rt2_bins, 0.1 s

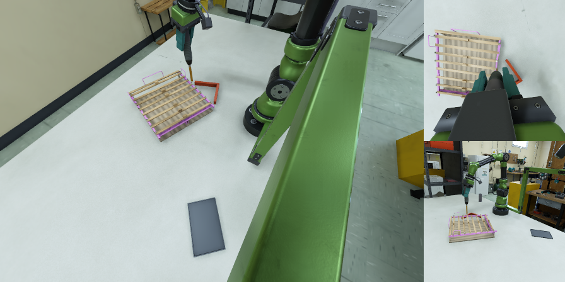R 390 -15 230, 32 -3 -95, -10 -99 0, 35. Camera 12 444 528, 23 -41 -88, -87 -49 0

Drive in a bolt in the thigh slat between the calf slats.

0 128 129 127 128 128 136 255
